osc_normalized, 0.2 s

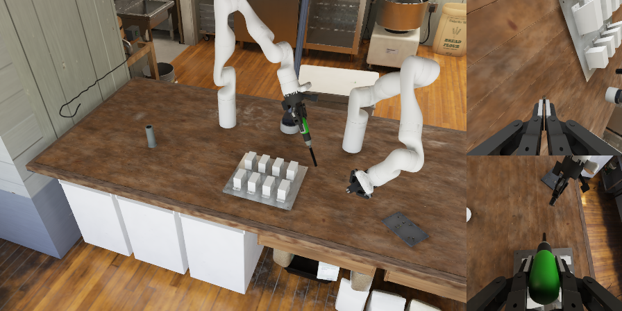R 360 133 283, 24 43 -87, 97 -7 23, 34. L 466 372 96, -28 -48 -83, -52 -65 56, 2. Camera 1689 368 1190, -72 -30 -62, -36 93 -3

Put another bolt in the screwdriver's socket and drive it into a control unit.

[0.000, 0.000, 0.000, 0.000, 0.000, 0.000, 0.43, -0.014, -0.067, 0.013, -0.158, -0.150, -0.294, 1.00]
